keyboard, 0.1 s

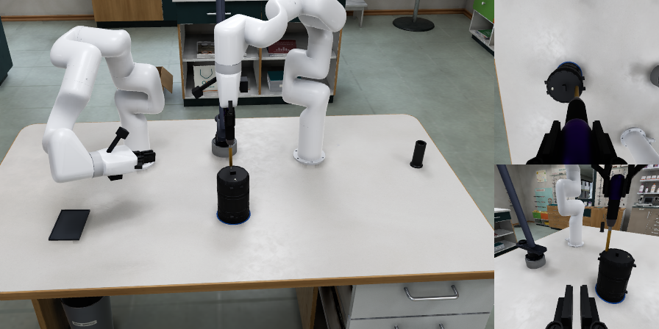R -306 880 1357, 82 18 54, 55 0 -83, 8. L -52 762 1407, 0 100 0, -11 0 99, 35. Camera 1119, 0 56 83, 100 0 0

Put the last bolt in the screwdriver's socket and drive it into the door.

L> a1 f1 x35
